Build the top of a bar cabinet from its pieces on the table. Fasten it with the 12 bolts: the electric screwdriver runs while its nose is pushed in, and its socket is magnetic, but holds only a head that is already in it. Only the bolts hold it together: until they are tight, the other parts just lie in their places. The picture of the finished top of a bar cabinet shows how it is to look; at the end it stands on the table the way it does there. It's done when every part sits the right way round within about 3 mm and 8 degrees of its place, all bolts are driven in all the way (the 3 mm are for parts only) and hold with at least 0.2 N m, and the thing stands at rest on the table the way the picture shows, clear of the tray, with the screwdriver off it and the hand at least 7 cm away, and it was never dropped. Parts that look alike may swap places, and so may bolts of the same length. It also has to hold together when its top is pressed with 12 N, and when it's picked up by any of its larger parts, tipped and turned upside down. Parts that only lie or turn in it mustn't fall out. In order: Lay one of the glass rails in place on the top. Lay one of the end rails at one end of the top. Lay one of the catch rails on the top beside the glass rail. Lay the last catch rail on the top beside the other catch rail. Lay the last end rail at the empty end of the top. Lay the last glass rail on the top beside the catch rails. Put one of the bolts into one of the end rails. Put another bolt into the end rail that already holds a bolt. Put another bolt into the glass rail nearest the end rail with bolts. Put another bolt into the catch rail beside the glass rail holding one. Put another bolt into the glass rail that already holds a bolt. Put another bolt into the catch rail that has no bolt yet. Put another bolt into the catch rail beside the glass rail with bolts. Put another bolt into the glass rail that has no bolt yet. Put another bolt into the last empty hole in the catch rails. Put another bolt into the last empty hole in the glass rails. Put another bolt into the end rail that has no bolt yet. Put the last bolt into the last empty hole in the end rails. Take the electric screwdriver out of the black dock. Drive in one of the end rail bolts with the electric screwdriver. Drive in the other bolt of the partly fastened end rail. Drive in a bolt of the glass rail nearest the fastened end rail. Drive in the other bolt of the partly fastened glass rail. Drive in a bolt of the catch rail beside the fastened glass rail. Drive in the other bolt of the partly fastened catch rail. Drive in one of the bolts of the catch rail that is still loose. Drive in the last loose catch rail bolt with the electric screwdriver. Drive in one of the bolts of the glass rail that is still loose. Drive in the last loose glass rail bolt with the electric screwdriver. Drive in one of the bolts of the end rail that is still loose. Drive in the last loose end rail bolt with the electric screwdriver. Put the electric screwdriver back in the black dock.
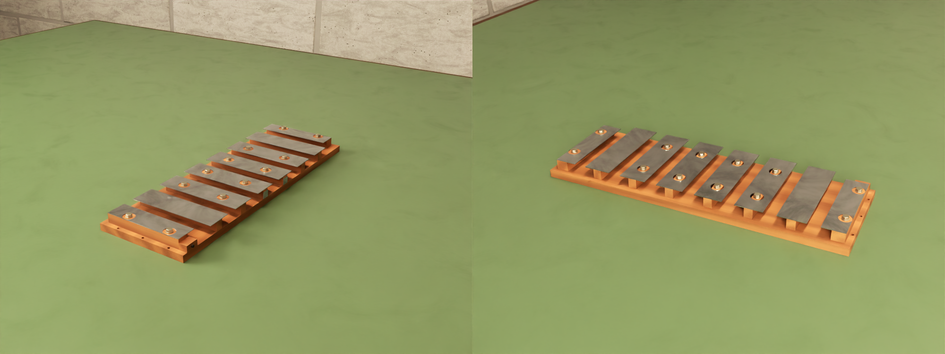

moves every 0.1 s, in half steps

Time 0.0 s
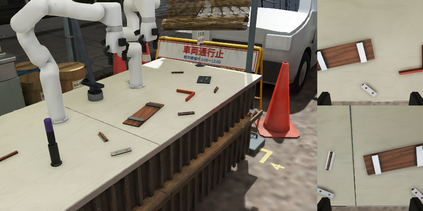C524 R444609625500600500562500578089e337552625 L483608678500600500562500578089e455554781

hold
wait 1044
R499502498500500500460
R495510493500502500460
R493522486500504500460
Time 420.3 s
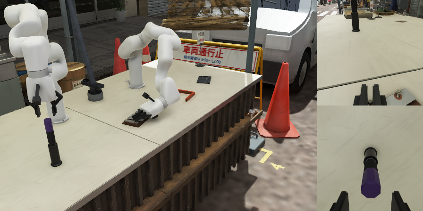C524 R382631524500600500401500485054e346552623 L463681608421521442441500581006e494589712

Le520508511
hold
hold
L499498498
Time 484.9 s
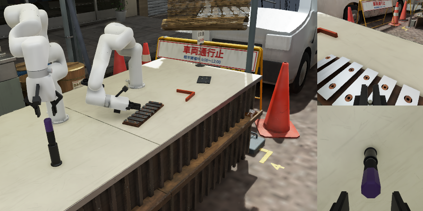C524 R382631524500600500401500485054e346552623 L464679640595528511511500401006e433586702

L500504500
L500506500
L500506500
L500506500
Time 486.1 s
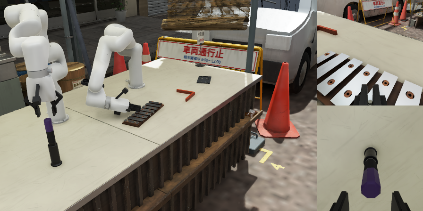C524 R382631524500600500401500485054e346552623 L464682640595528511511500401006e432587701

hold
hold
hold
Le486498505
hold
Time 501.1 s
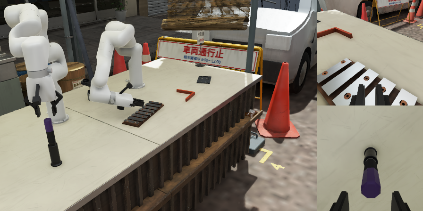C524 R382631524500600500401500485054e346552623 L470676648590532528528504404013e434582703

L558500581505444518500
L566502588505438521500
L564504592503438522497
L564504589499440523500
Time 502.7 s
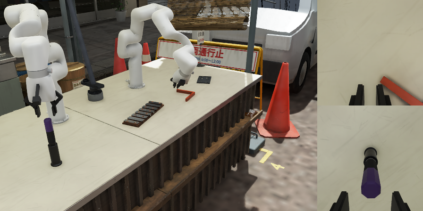C524 R382631524500600500401500485054e346552623 L524678721468576556595528517015e476562731

L566498578477456494500
L566498581477456491500
L566500581480458489500
L567500580481460486500
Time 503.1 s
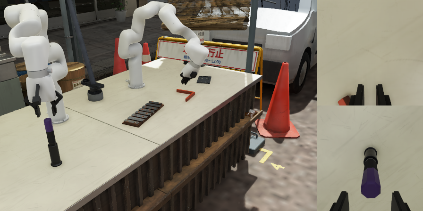C524 R382631524500600500401500485054e346552623 L539678738459586531587526542015e481560739

L567500580483460483500
L570500583484460480500
L568502577485462479500
L571504582489460476500
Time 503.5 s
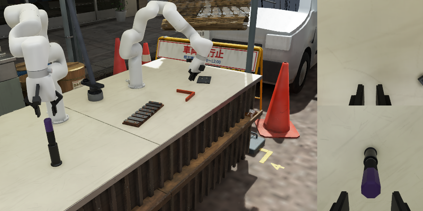C524 R382631524500600500401500485054e346552623 L553678756466594509574521564015e486560745

L573502581492462474500
L572502584493464473500
L570502583495466472500
L568502582500464471500
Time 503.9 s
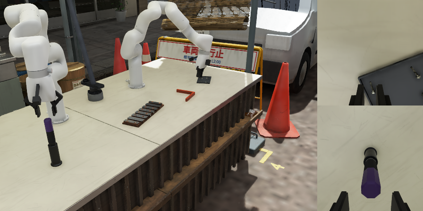C524 R382631524500600500401500485054e346552623 L569679774484599499557511581015e491562750

L567500575503466473500
L558510562506474477500
L540524548505482482500
L523532526502490489500
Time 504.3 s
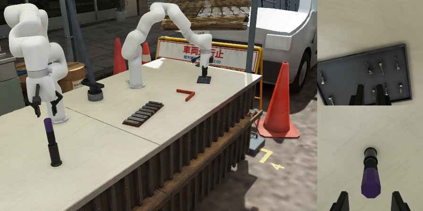C524 R382631524500600500401500485054e346552623 L580682787499600500542501591015e496566751

L511528509501496494500
L502518496
hold
hold
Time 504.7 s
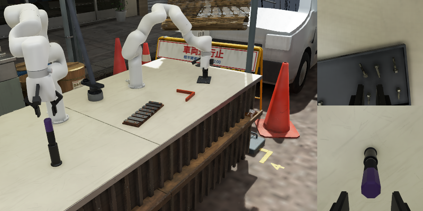C524 R382631524500600500401500485054e346552623 L580685787500600500542500591015e499568751

hold
hold
L500500500
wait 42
L500504500
L500510500
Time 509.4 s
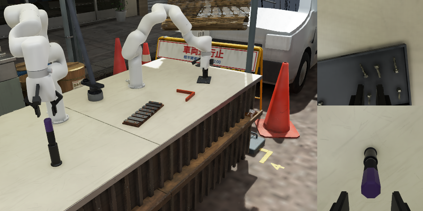C524 R382631524500600500401500485054e346552623 L580685787500600500542500591015e499568751

L499514498
L499512498
L499510498
L497508499
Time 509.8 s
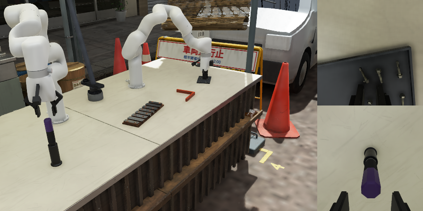C524 R382631524500600500401500485054e346552623 L580688787500600500542500591015e500569751

L499506498
hold
hold
L502502499500502500492
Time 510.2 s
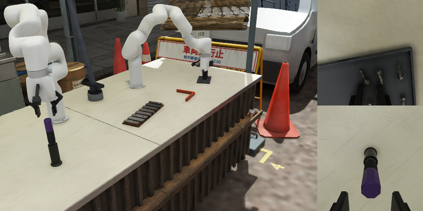C524 R382631524500600500401500485054e346552623 L580688787500600500542500591015e500569751

L502502499500502500492
L499502498500500500492
L499496498
L500502500500500500492
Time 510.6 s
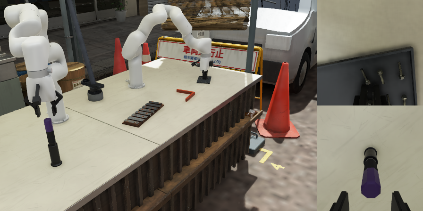C524 R382631524500600500401500485054e346552623 L580688786500600500542500591007e500569751

hold
hold
hold
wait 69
L500496500
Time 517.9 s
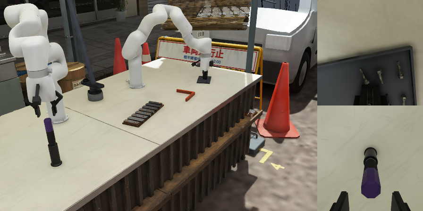C524 R382631524500600500401500485054e346552623 L580688786500600500542500591006e500569751

L497476499
L497456495500502500500
L490454485499508503500
L472470463500514510500
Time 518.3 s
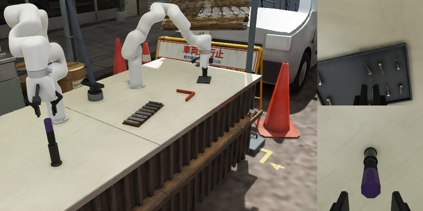C524 R382631524500600500401500485054e346552623 L578681785499600500545501589006e495565751

L458484439499522516500e470480499
L448492422498528518500
L438498414499532520500
L435498409502536520500
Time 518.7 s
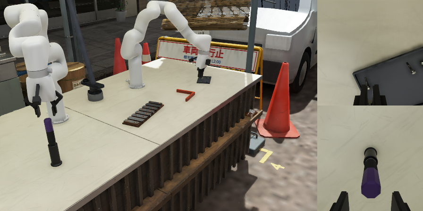C524 R382631524500600500401500485054e346552623 L568679770487599500561508579006e488561750

L433496413506536520500
L433496410509536520500
L439498411511536519500
L441498412510538518500
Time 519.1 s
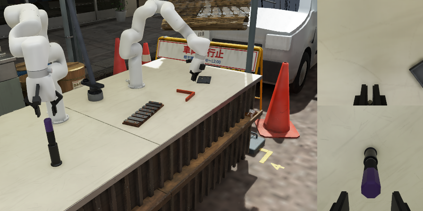C524 R382631524500600500401500485054e346552623 L554679751475596511578513561006e482558747

L440496410511540516500
L439494411515540514500
L441496414518540512500
L440496413520542511500
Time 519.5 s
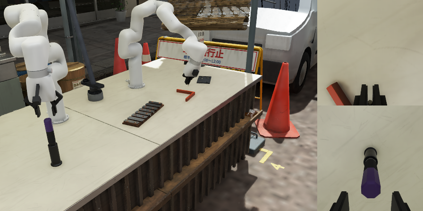C524 R382631524500600500401500485054e346552623 L541678732471591529591517537006e477558742

L437496412522542507500
L437498415521542505500
L433500410521546502500
L442498416522544500500
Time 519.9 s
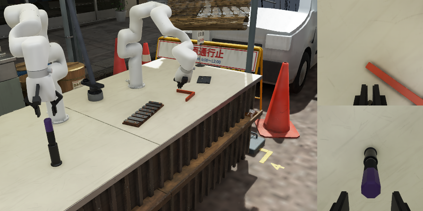C524 R382631524500600500401500485054e346552623 L527677713481584551598517508006e473559734

L446498418520544498500
L445498414522548497500
L445500414522550492500
L441500412520550491500
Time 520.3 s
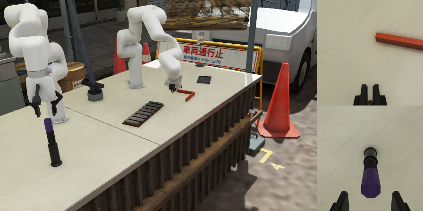C524 R382631524500600500401500485054e346552623 L515677695504575566596515477006e468563724

L441498414520550486500
L440494410519552485500
L443494410516554484500
L446496411515554483500
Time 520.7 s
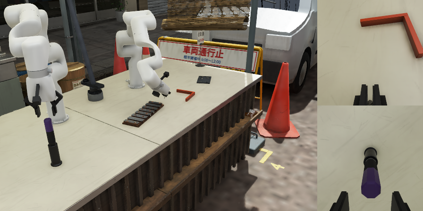C524 R382631524500600500401500485054e346552623 L503676676537564567582511444006e460568714

L441498407512558479500
L441496407510558479500
L442496409507558478500
L442498409506560477500
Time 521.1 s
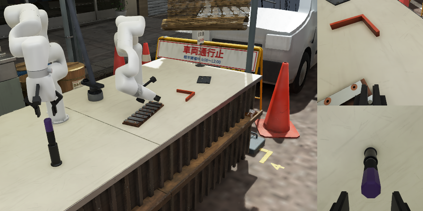C524 R382631524500600500401500485054e346552623 L491675656571551549554506416006e449574707

L441498407505564475500
L445496407500562476500
L442498406497564478500
L445502414495560479500
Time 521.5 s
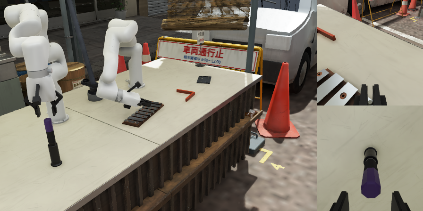C524 R382631524500600500401500485054e346552623 L478674636592536512512502401006e438579705

L457514435496550483500
L475520457498534489500
L491522480498518494500
L498516494
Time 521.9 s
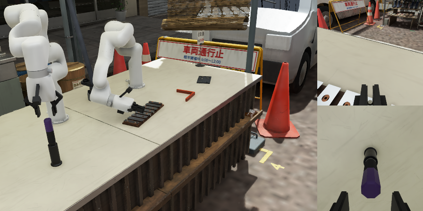C524 R382631524500600500401500485054e346552623 L471678626595528486485500401006e433582704

L504508499
hold
hold
hold
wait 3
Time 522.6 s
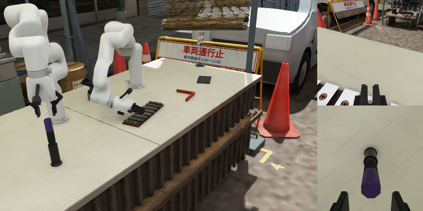C524 R382631524500600500401500485054e346552623 L471679626595528486485499401006e433583704

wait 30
L500502500
L500504500
L501506502
L501506502
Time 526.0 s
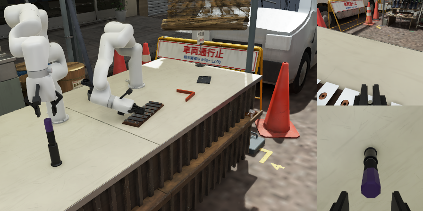C524 R382631524500600500401500485054e346552623 L471679626595528486485499401006e433583703

L501506502
L500504500
L500504500
L500504500
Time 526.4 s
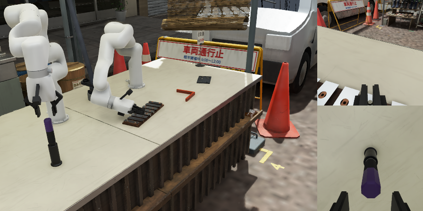C524 R382631524500600500401500485054e346552623 L471680626595528486485499401006e433584703

hold
L500502500
L500504500
L501504502
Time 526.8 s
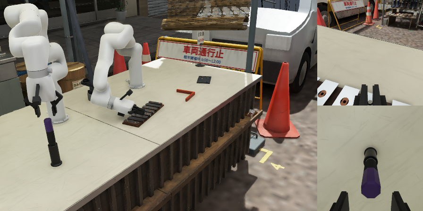C524 R382631524500600500401500485054e346552623 L471681626595528486485499401006e433584703

L501504502
hold
hold
hold
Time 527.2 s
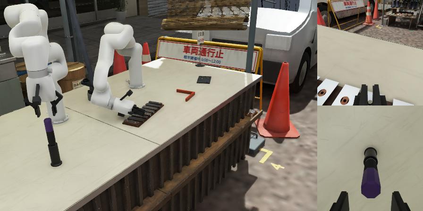C524 R382631524500600500401500485054e346552623 L471682626595528485485499401006e432584703

hold
hold
hold
hold
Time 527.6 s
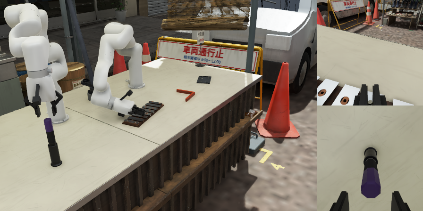C524 R382631524500600500401500485054e346552623 L471682626595528486485499401006e432584703

hold
hold
hold
hold
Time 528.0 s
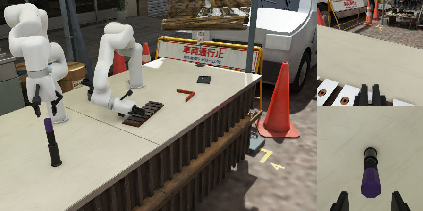C524 R382631524500600500401500485054e346552623 L471682626595528486485499401006e432584703

hold
hold
hold
hold
hold
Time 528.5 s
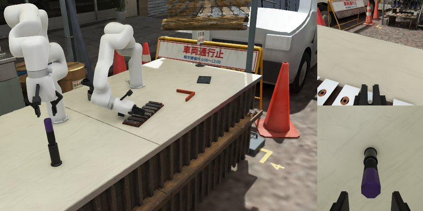C524 R382631524500600500401500485054e346552623 L471682626595528486485499401006e432584703

hold
hold
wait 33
L502502499
L502504499
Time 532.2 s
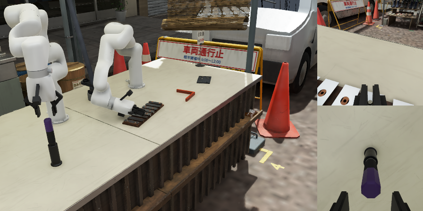C524 R382631524500600500401500485054e346552623 L471682626595528486485499401006e432584703

L500504500502500499515
L502502499500500500507
hold
L503500501500500500500
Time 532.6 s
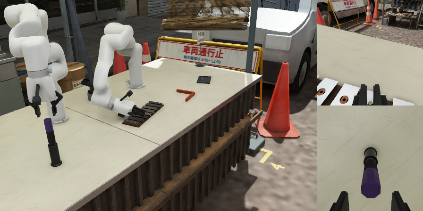C524 R382631524500600500401500485054e346552623 L472682626595528486485500401012e432585702

hold
hold
L498490501
L502470506500496500500
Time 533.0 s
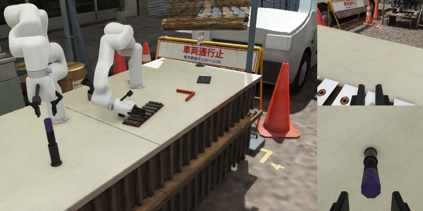C524 R382631524500600500401500485054e346552623 L472682626595528486485500401013e433584703

L507460517499488503500
L522474538498474508505
L538490562499460513500
L549500578499448516500
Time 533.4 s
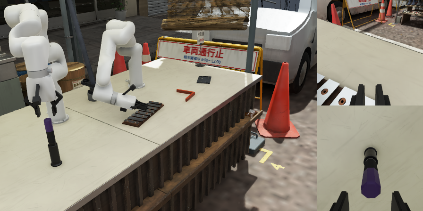C524 R382631524500600500401500485054e346552623 L476676634595532502502499400016e436579705

L552502590497438517500
L555502593495434518497
L555500593493434517500
L555502593490436517500
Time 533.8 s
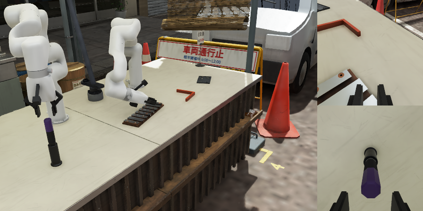C524 R382631524500600500401500485054e346552623 L487676654580545541546498411018e444576706

L554502592490440517507
L554502592489440515500
L554502592489440515500
L553502595487440514500
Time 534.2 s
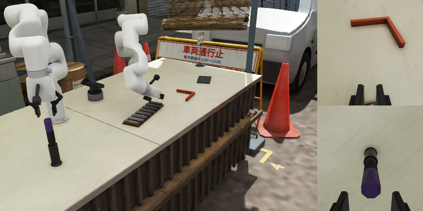C524 R382631524500600500401500485054e346552623 L499677673550556565580499440015e455570711

L551502591486444512500
L550504590485444510500
L552504593484444509500
L550500590482446505500
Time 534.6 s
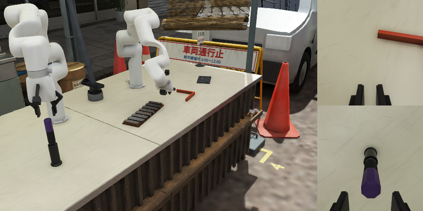C524 R382631524500600500401500485054e346552623 L509677693517566573597500477015e464565719

L550498590482448505500
L551498591482448503500
L549502588484450501500
L551500588483450500500
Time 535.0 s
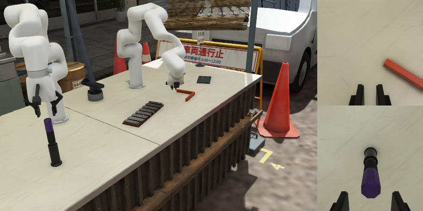C524 R382631524500600500401500485054e346552623 L520677712489576564599502515015e470560730

L551500588483452497500
L556500588484454494500
L555502583485454496500
L556500585485454493500
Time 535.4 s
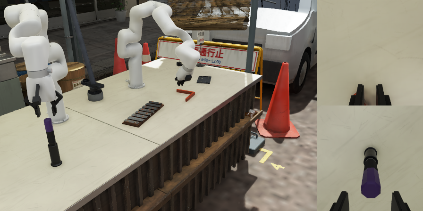C524 R382631524500600500401500485054e346552623 L532677731471583548587503549015e475559737

L555500583486456490500
L555498586486456490500
L557498590488456489500
L556500588489458488500
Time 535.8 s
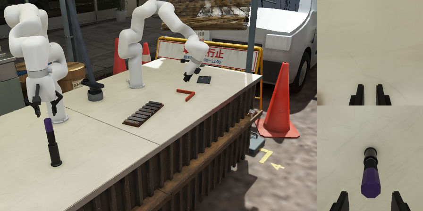C524 R382631524500600500401500485054e346552623 L544677750464589528567504574015e480559743

L559502588491458487500
L560502587493458486500
L554504582495460486500
L557504587496460483500
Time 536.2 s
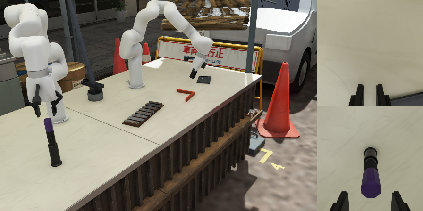C524 R382631524500600500401500485054e346552623 L556678768466593512541503591015e488562745

L558502591496462483500
L556500588499464484500
L549506578501468487500
L539518563502474489500
